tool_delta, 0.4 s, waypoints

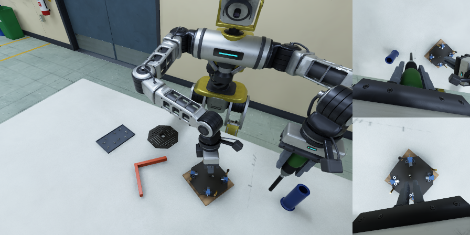R 144 577 361, 16 98 -8, -7 -7 -100, 11. L 313 413 265, -1 100 0, -88 -1 48, 36. Base. Camera 658, 3 68 73, 100 -4 0

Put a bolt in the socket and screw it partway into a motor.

R505501511508478492501 L500500502500500500490 B500500500
